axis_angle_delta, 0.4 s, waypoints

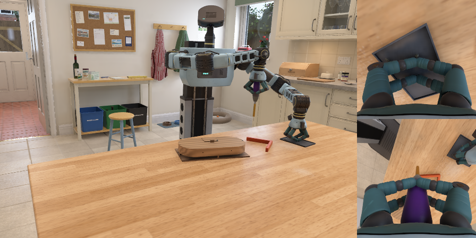R 365 147 989, -1 -3 -100, 76 65 -3, 0, tips 19 -8 105, 19 7 104, -19 13 108, -19 -13 108. L 506 325 756, -3 1 -100, 17 99 0, 0, tips 19 5 108, 19 -5 108, -19 -6 108, -19 6 108. Base. Camera 1640 -727 1228, -92 31 -25, 32 95 2

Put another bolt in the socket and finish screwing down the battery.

right position: -0.5 1.1 0.1; rotation: 0.87 -0.28 -0.40 0.6; thumb: 0.0 0.5 -0.4; index: 0.0 -0.8 -0.8; middle: 0.0 -1.6 -1.3; ring: 0.0 1.6 -1.3
left position: 0.1 -0.1 1.5; rotation: -0.47 -0.23 0.85 0.6; thumb: 0.0 -0.5 -0.4; index: 0.0 0.8 -0.6; middle: 0.0 0.8 -0.5; ring: 0.0 -0.8 -0.6
base: 0.0 0.0 0.0
